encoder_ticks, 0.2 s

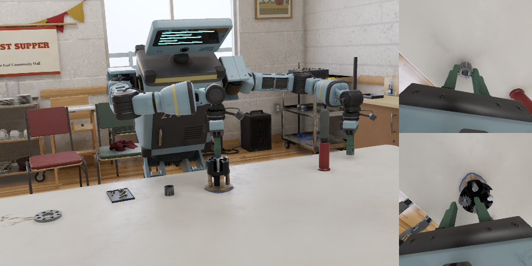R joints 116 10 -84 85 -95 95 5, 514 9 883, 0 1 -100, 94 -34 -1, 40. L joints 69 85 -47 82 -92 81 -140, 420 638 805, 0 0 -100, 71 -71 0, 31. Torso joints 358. Base. Camera 1865 -479 1247, -94 29 -20, 31 95 -5
3368,2160,1095,3015,969,3126,2101,40,2835,3020,1509,2978,1000,2968,457,31,358,0,0,2048

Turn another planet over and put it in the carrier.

3382,2189,1122,3051,987,3128,2098,44,2836,3060,1524,3046,1073,2978,477,0,358,0,0,2048
